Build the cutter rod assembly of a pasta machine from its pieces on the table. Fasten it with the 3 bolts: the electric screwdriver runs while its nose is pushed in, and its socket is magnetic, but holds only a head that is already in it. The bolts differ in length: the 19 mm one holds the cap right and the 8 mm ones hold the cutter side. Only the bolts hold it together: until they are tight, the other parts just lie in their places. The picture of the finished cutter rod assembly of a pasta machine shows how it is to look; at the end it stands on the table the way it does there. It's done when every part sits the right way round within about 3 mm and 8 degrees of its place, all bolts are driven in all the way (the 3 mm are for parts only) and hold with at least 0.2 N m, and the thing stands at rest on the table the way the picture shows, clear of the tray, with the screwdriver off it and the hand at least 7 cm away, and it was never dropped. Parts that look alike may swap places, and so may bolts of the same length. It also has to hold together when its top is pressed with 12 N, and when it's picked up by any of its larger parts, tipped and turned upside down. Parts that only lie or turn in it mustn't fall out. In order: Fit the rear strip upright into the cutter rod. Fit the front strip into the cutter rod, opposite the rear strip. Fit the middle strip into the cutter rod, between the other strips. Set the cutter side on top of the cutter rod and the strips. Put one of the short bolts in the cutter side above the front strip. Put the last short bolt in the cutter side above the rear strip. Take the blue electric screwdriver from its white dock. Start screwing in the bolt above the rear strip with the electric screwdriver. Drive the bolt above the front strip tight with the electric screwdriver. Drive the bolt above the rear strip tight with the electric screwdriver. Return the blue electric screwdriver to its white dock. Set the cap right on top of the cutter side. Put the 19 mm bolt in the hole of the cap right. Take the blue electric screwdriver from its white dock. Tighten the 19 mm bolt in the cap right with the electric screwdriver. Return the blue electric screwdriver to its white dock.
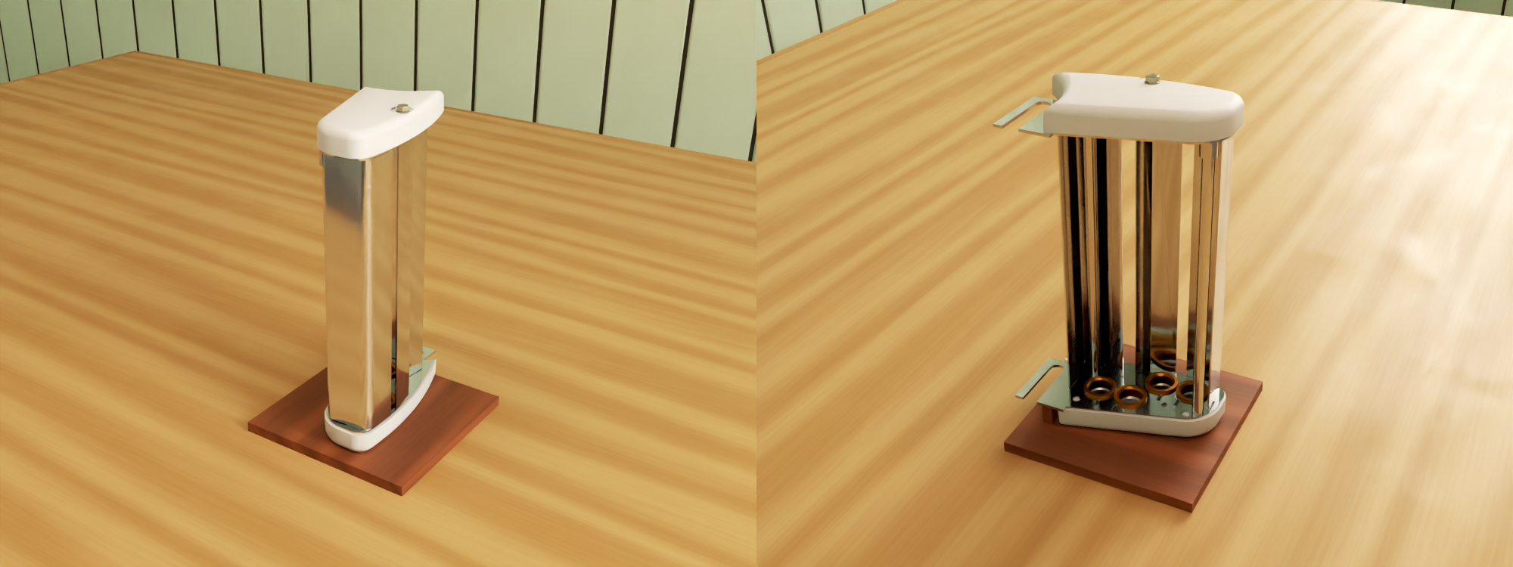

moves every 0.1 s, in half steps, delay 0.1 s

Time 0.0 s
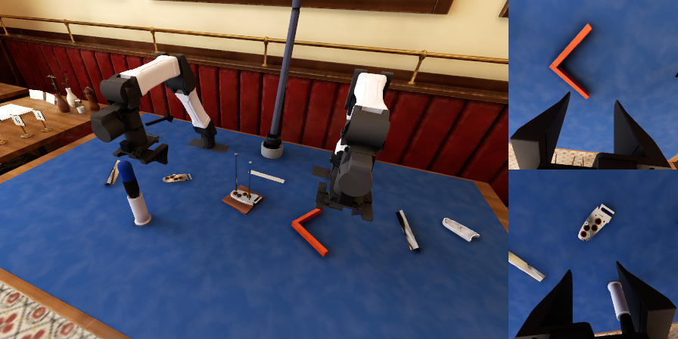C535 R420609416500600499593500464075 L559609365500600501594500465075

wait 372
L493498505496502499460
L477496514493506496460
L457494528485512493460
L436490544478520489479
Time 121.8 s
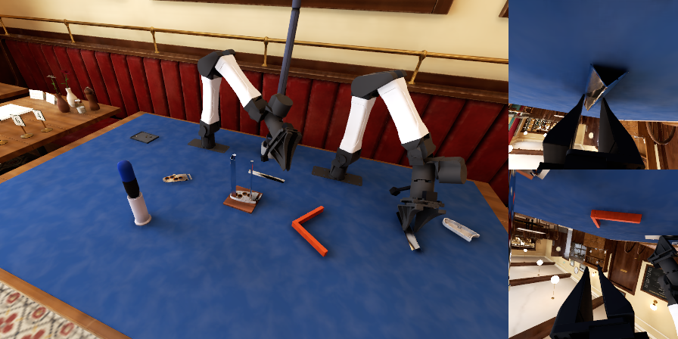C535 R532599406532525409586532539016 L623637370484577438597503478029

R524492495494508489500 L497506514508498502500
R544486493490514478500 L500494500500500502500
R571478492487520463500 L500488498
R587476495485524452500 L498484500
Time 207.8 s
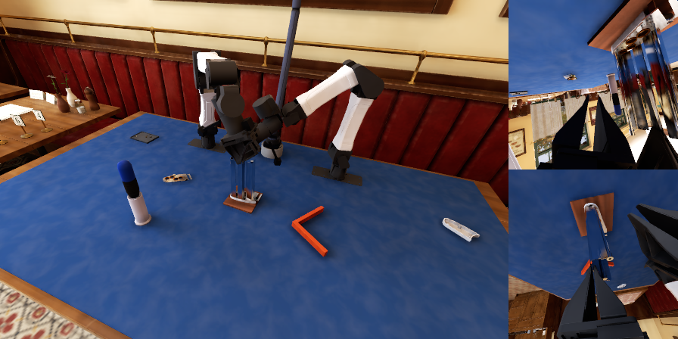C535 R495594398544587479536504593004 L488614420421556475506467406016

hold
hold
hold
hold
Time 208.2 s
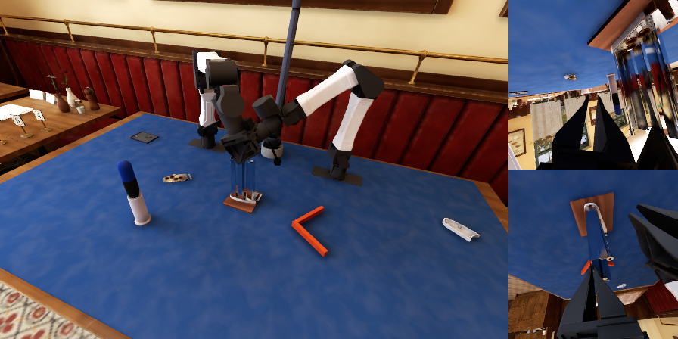C535 R495594398544587479536504593004 L488614420421556475506467406016

hold
hold
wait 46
R500502502502502500505
hold
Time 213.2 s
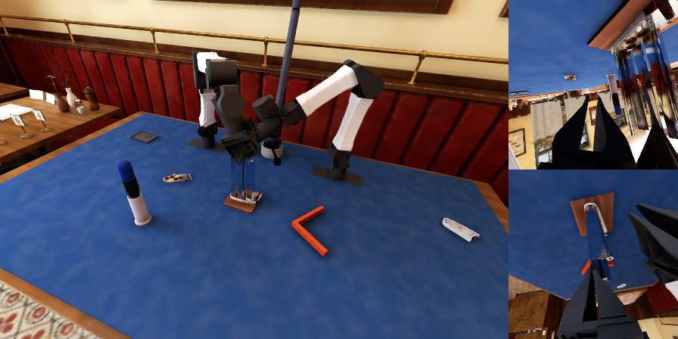C535 R495594398544587479536504593008 L488614420421556475506467406016

R498502502
hold
R495496503
R488486508502500500500
R484476509502498500500
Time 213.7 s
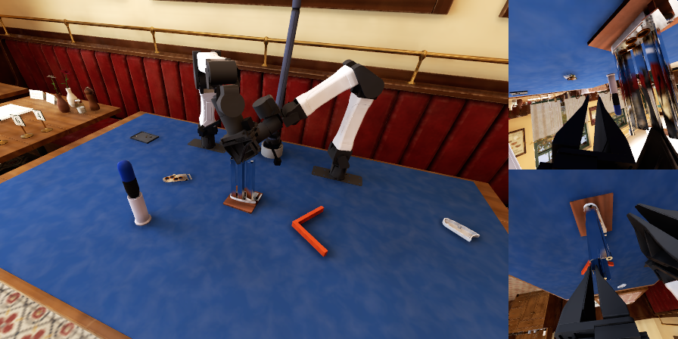C535 R494593399544587480536503593008 L488614420421556475506467406016

R482470509
R487474505
R493486505
hold
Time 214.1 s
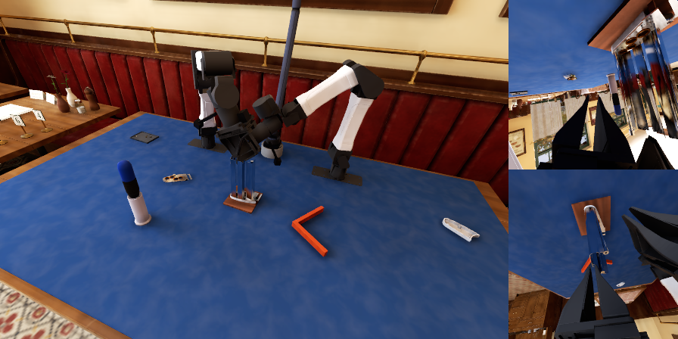C535 R492589400544587480536503593008 L488614420421556475506467406016

hold
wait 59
R495494503500502500500 L496500509502502498503
R488478508500508498500 L490502527509508496500
R480468518503522496500 L486504540514510493496
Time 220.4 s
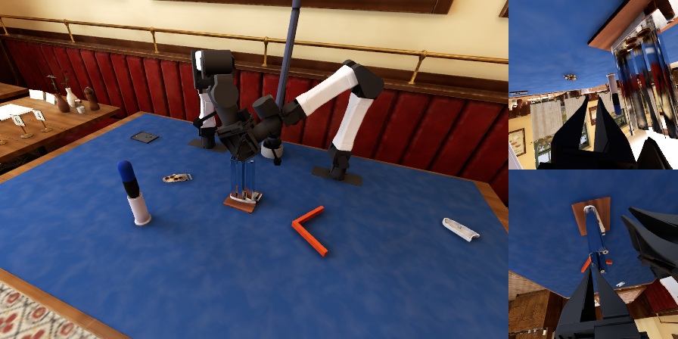C535 R491588400544587480537503593008 L488614421421556476505467406019

R469468532509542494500 L485506544516512493500
R459482543516560493500 L486506536513508495500
R452500543522570494500 L494504521
R444516533524576495540 L498502510503502496500
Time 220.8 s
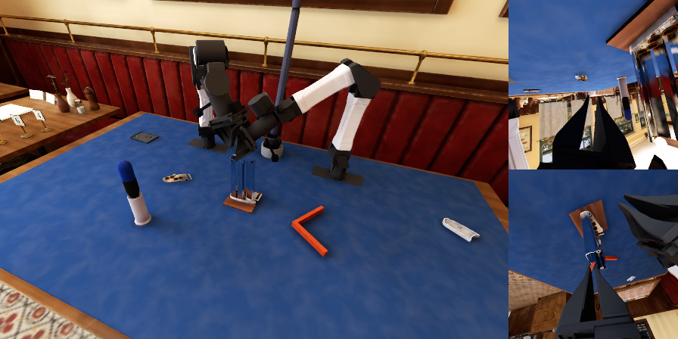C535 R485584406540588474561495579008 L485615428422561486498475403015

R435530519523578497540
R424540511523580497537
R419548506521578498500
R415552507521578498500
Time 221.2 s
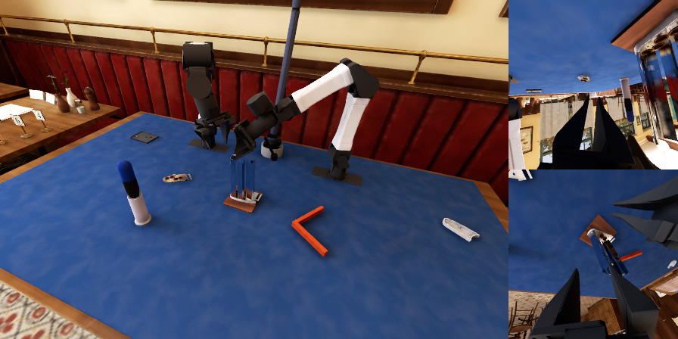C535 R473590410529591471591484539056 L485615428422561486498475403015

R411554508521580498500
R410556510521580498500
R407558514520580500500
R409560518520580500500
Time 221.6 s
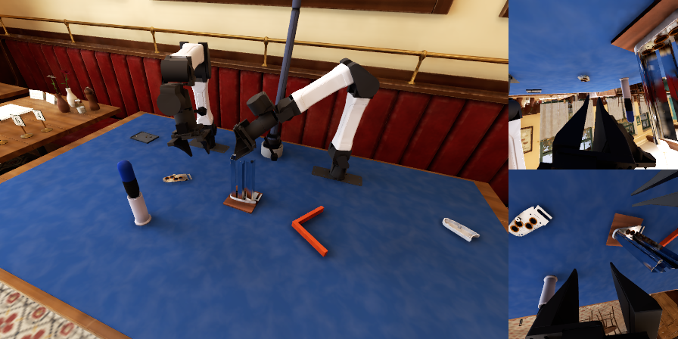C535 R456600412516595473597481488056 L485615428422561486498475403015

R409562524518582500500
R412566529516580499500
R413570537516580501500
R418572542518580502500
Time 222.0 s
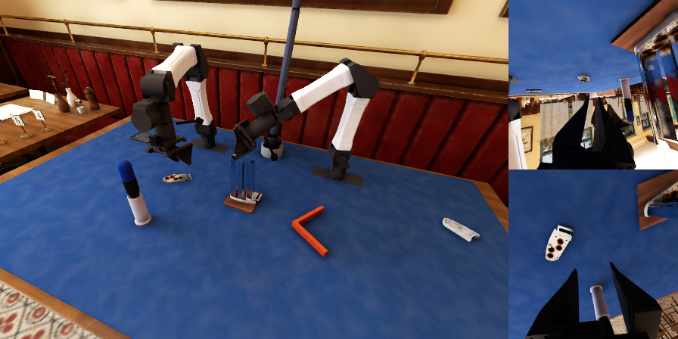C535 R440612417504598480579485440056 L485615428422561486498475403015

R425574548516578501500
R438570544514568501500
R455562538512552500500
R470550526508536502500
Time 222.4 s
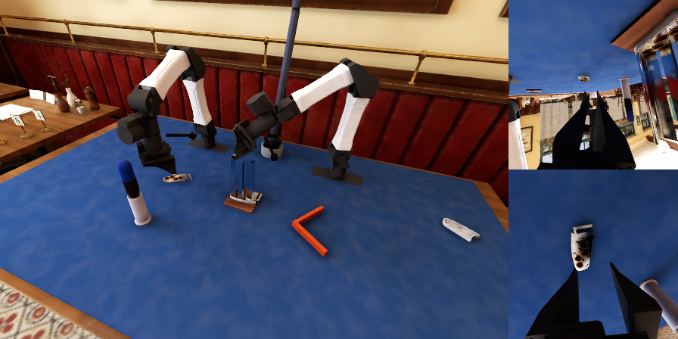C535 R427625425496599491543493410056 L485615428422561486498475403015

R482544519504524501500
R489532512502514500500
R495520505502508500500
R498508502
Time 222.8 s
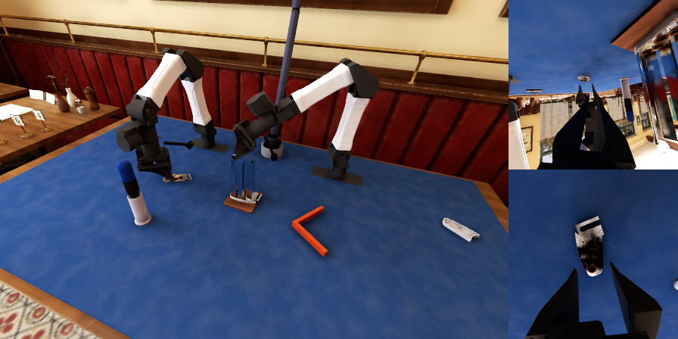C535 R424632429495600494531496405056 L485615428422561486498475403015

hold
hold
R498502500
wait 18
R498508500
R498516498
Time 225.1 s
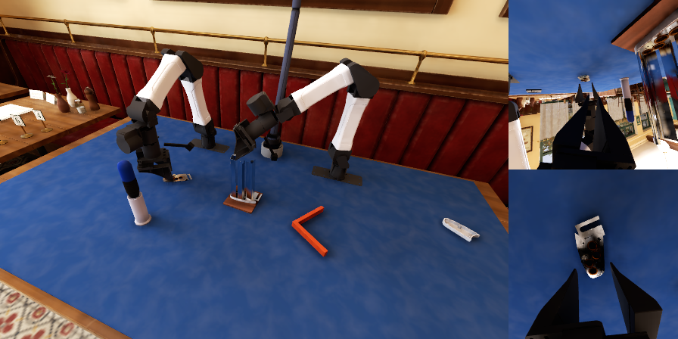C535 R423633429495600494530496405056 L485615428422561486498475403015

R498520498
R498522500
R500518500
R500510500
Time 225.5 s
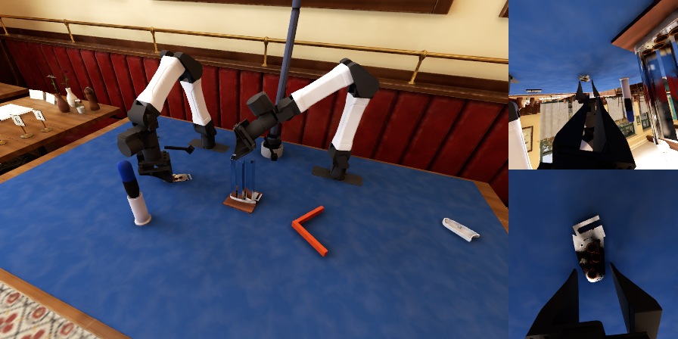C535 R424636429495600494530496405056 L485615428422561486498475403015

hold
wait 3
R496504499
R494506501502500502500
R496506501
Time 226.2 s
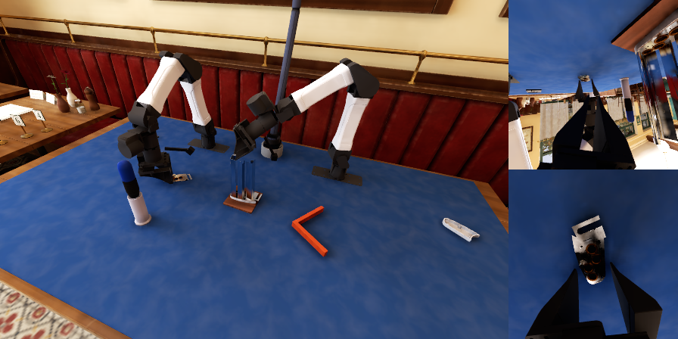C535 R423637429495600495530496405056 L485615428422561486498475403015

hold
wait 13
R498504500502500502495
hold
R496504501502500502495
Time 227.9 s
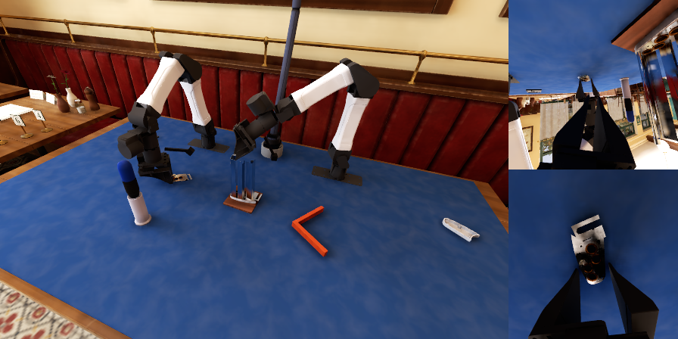C535 R423637429495600495530497405051 L485615428422561486498475403015

hold
R496502501502500502495
hold
R496504501502500502495
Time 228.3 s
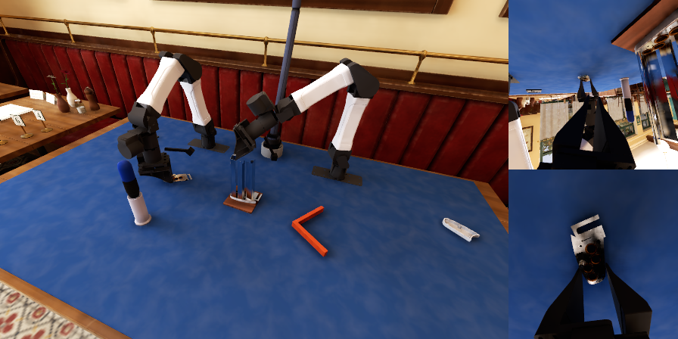C535 R423637428495600495530496405041 L485615428422561486498475403015

hold
R495504503502500502495
hold
R498504502
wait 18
R498502502 L494500501506500499500
R500500500500500500500 L477492501521496496500
R502496498 L456482503538492494500
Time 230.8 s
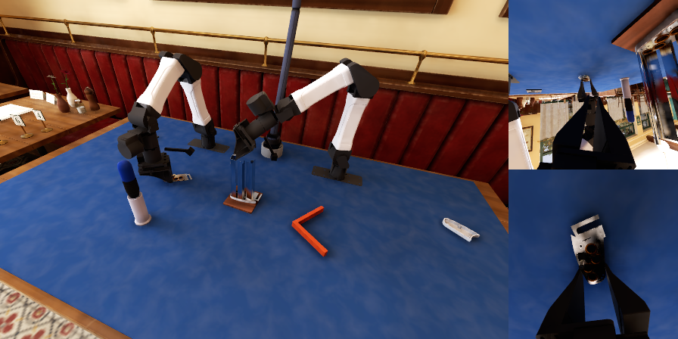C535 R423637428495600495530496405039 L484615428422562487498478403015

R500488498498500500500 L439470500555488491500
R500480500496498499500 L431466498566486487500
R502476498492496498500 L429462498572484486500
R507468495485494495500 L435464497573482484500
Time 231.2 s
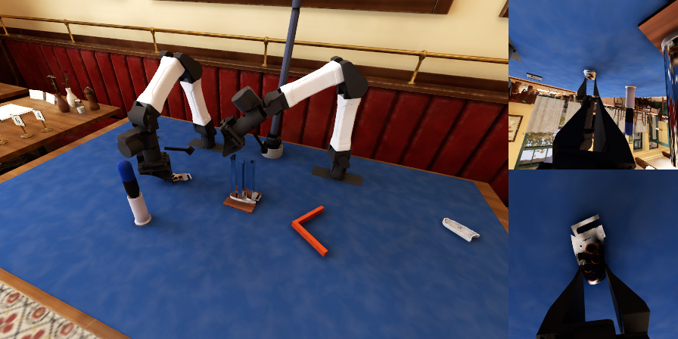C535 R423635428495600493530495405039 L472609428426568505505512401015

R515454489469488494500 L442472496567480483500
R524438484451482492500 L448482495556484485500
R528428483436476493500 L455498499539488490500
R531424486429470496500 L467508503524494495500
